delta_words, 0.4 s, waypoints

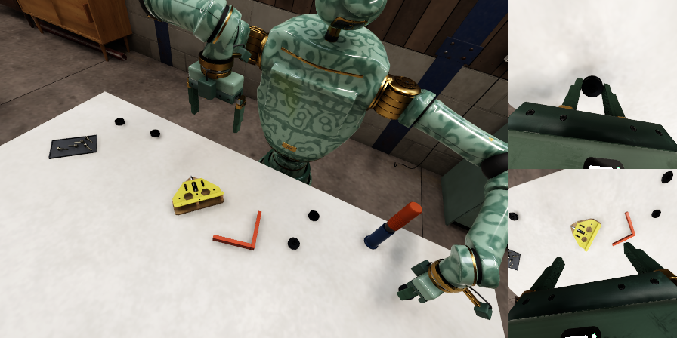R -43 367 472, 0 100 0, 89 0 -45, 110. L 514 634 160, 0 100 -1, -91 0 -42, 37. Base. Camera 711, 11 75 65, 99 -14 0

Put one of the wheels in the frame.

R right 0 L left 29 up 121 near 30 tipaway 0 close 12 B500500500
